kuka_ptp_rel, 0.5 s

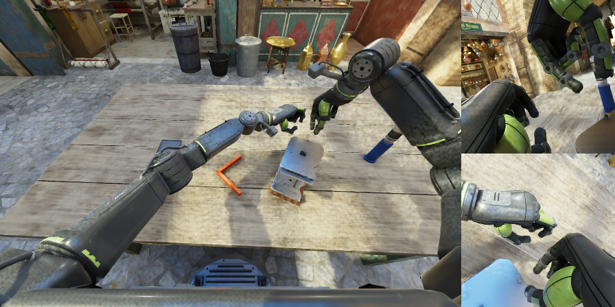R joints 71 49 -49 98 68 -102 43, 503 -273 209, -31 7 -95, 95 -8 -31, 9, tips 15 30 124, 15 64 126, 7 43 75, -10 41 66, -22 39 60. L joints 63 -9 -65 43 124 -23 -54, 585 -264 150, 6 -74 -66, -51 55 -66, 7, tips 18 -31 106, 18 -63 108, 6 -43 74, -9 -40 66, -21 -39 60. Torso joints 358. Base. Head 0 50. Camera 101 -2 562, 64 0 -77, 0 -100 0

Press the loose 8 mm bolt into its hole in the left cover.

R: PTP_REL {A1 -0.27, A2 -1.35, A3 -1.56, A4 -0.66, A5 -0.99, A6 -1.75, A7 1.32}
R: GRIP(9.3)
L: GRIP(7.4)
